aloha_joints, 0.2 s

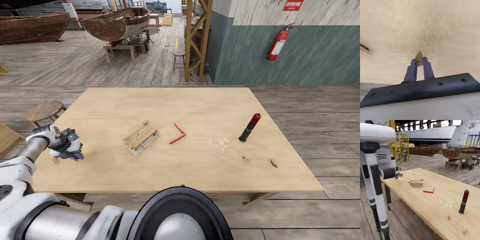R joints -88 94 114 61 74 72 12, 564 565 55, 0 0 -100, 32 -95 0, 16. Torso joints 652. Base. Head 0 46. Camera 250 0 685, 69 0 -72, 0 -100 0
[-1.535, 1.638, 1.985, 1.056, 1.298, 1.250, 0.212, 0.15, 0.652, 0.000, 0.000, 0.000, -0.001, 0.804]

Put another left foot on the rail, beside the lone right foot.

[-1.531, 1.707, 1.969, 1.185, 1.283, 1.261, 0.030, 0.07, 0.652, 0.000, 0.000, 0.000, -0.002, 0.805]
